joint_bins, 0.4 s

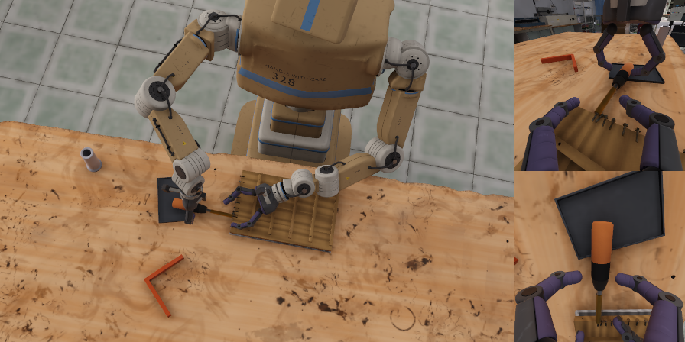R joints 108 26 -116 79 -72 16 -33, 473 -270 37, 0 1 -100, -100 8 0, 45, tips 0 -32 131, 0 29 130. L joints 45 3 -60 80 -23 -21 131, 476 -157 47, 42 -83 -36, -89 -45 0, 60, tips 0 39 146, 0 -38 147. Torso joints 384. Base. Camera 995 -35 1742, -37 -4 -93, -16 99 2

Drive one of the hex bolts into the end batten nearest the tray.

122 128 127 125 132 126 126 88 128 130 127 128 125 128 128 128 128 128 128 128 128 120 128 128 128 128 128 128 128 128 128 128
